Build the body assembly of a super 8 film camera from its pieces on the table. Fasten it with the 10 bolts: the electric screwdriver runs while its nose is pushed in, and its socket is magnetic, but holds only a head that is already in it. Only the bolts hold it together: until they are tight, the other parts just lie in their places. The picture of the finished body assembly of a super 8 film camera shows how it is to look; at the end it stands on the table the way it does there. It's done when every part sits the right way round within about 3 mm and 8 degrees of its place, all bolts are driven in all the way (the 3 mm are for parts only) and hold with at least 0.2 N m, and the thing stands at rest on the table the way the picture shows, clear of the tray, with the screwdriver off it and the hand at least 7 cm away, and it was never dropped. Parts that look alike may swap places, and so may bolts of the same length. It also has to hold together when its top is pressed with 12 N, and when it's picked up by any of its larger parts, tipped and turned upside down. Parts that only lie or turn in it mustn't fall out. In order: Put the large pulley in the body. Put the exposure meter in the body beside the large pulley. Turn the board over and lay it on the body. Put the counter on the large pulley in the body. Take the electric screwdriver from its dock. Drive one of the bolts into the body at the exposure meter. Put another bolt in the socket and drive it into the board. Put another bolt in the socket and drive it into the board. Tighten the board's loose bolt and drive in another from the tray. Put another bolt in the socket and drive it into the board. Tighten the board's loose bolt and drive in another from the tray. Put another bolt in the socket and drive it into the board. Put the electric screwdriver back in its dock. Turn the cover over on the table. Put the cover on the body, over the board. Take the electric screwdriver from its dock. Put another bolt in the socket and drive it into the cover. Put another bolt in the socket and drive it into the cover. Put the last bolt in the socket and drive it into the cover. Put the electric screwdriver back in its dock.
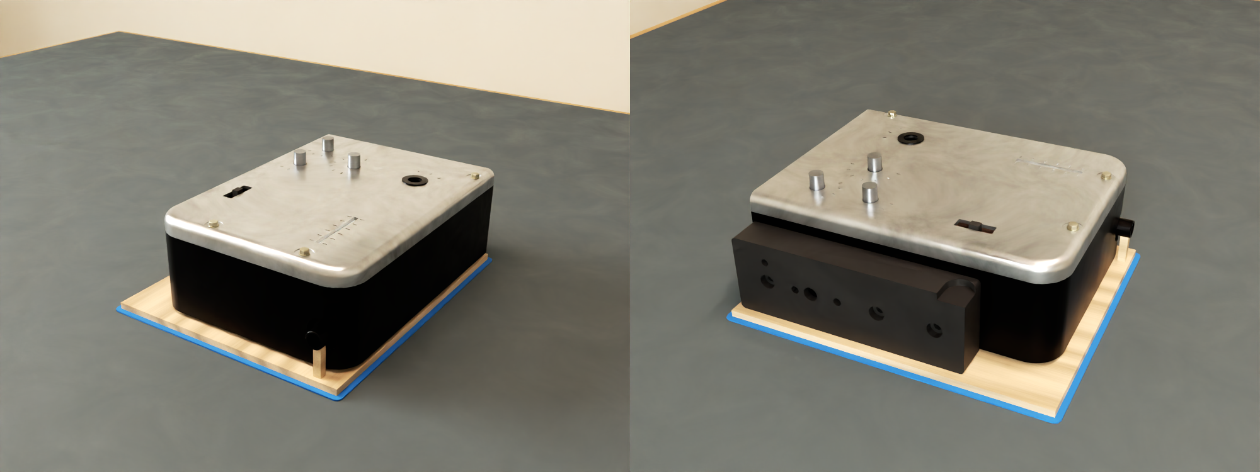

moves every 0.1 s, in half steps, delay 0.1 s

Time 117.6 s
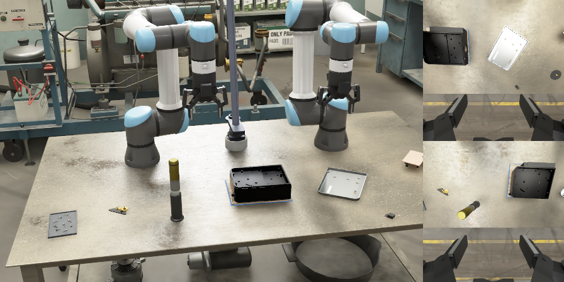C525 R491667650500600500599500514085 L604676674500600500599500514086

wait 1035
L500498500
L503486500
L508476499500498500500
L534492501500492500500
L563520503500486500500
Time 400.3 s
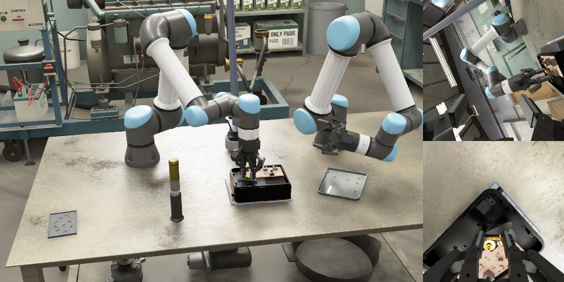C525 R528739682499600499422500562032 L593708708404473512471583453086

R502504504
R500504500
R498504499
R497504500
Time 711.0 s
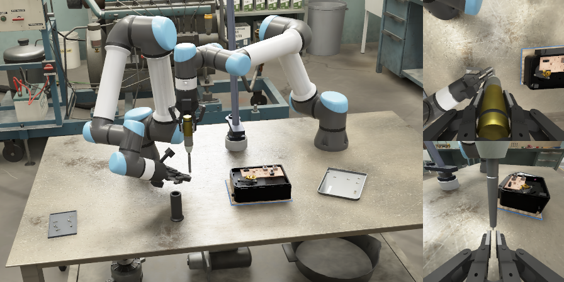C525 R471743686579545542547500412008 L476692690499600499600501502037

R451482478498490503500 L580474514
R438482472492478507500 L595486518
R429490471487460510500 L598494520
R426500471485446513500 L594496522
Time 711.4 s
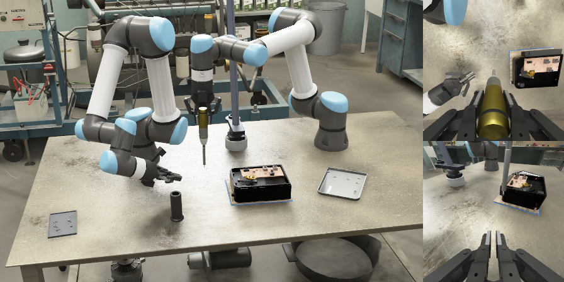C525 R461740682574548546553499415008 L491687692499600499600501502037

R424506471482438517500 L593494524
R422506470479434517500 L593490524
R422504470477432517500 L597490522
R424506471476432514500 L597488519
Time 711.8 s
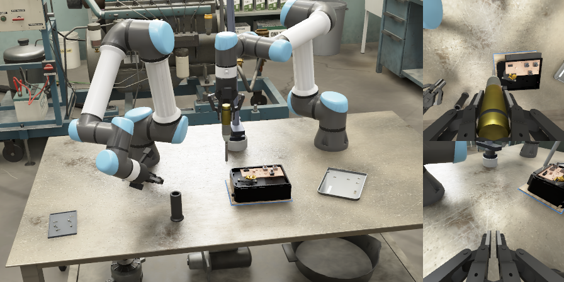C525 R442740675540565565587496450008 L514686697499600499600501502037

R424506471474432510500 L595486520
R425508470474432505500 L588490520
R426508468473432502500 L575500517
R426508468473432499500 L557508511
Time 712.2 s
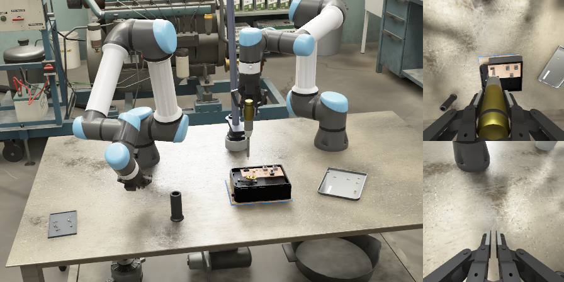C525 R425742669504579562600496498008 L534685702498600499600502502037

R426506468471432498500 L531516506
R424504467471432495500 L512520501
R426502468473432492500
R430500469477434487500 L500502500
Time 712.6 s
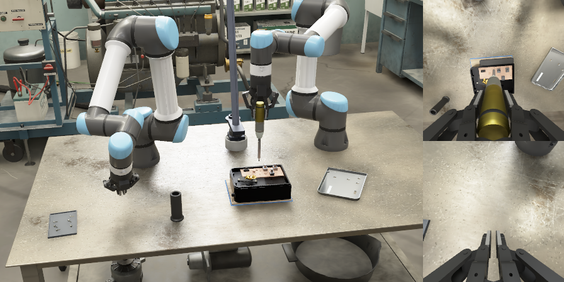C525 R409743662482590541588497547008 L540689703499600499600501502037

R433500469478434483500
R433502469479434481500
R432506470482434481500
R429506471484432478500
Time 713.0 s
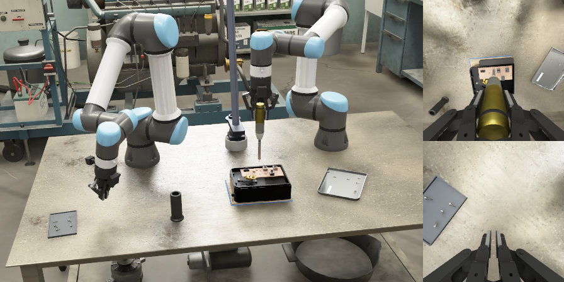C525 R394743655481597517556496583008 L540689703499600499600501502037

R432506470488432476500
R432506467491434475500
R429504471495436474500
R430504473501436473500
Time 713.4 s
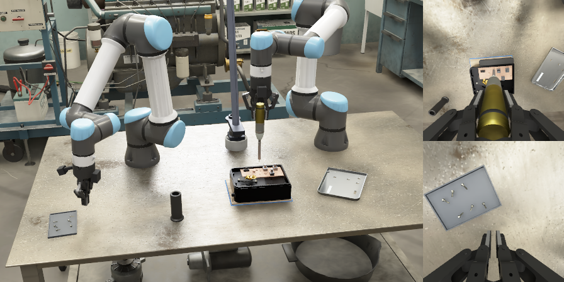C525 R379744649494600504508497600008 L540689703499600499600501502037

R430504476502436474500
R431506477502438474500
R440504479503444477500
R453506482503456482500
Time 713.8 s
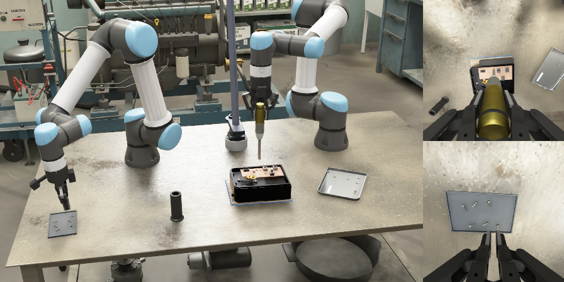C525 R364745644512599507462498592008 L540689703499600499600501502037

R473514489503474490500
R488522496501490496500
hold
R498504499500500500500
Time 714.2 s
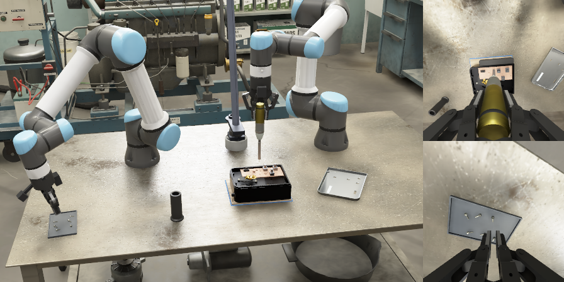C525 R359748642517598511447500585008 L540689703499600499600501502037

hold
hold
hold
hold
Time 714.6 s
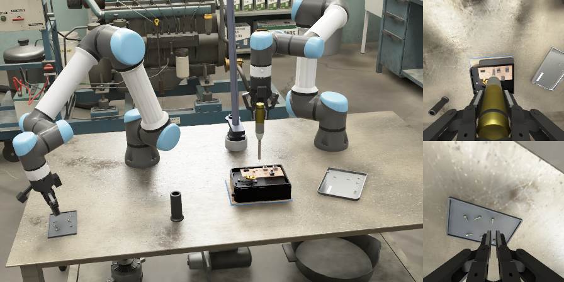C525 R359748642517598511447500585008 L540689703499600499600501502037

hold
hold
hold
hold
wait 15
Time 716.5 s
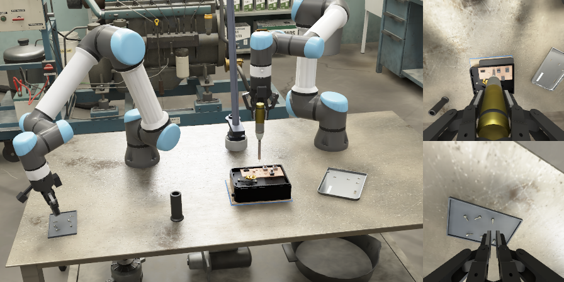C525 R359748642517598511447500585008 L540689703499600499600501502037

hold
hold
hold
hold
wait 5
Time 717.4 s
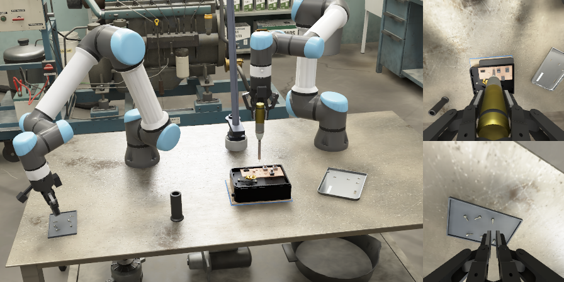C525 R359748642517598511447500585008 L540689703499600499600501502037

hold
hold
hold
hold
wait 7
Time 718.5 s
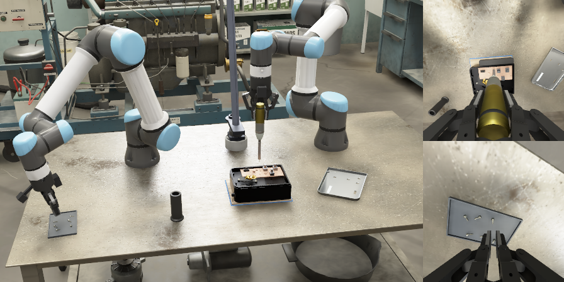C525 R359748642517598511447500585008 L540689703499600499600501502037

hold
hold
hold
hold
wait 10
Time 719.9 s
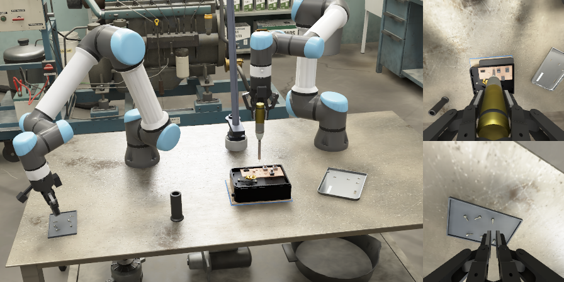C525 R359748642517598511447500585008 L540689703499600499600501502037

hold
hold
hold
hold
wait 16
